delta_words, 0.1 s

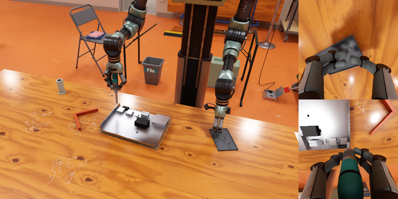R -161 655 1059, 0 100 1, -93 0 37, 19, tips 0 -18 145, 12 19 146, -12 17 146. L 361 799 899, 5 99 -12, 45 9 89, 7, tips 0 13 129, 12 -11 130, -12 -11 131. Base. Camera 827, 1 57 82, 100 -2 0

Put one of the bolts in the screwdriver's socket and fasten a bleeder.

R down 1 close 15t500525489i500476489m500483494 L right 0 open 1t500499500i500501500m500501500
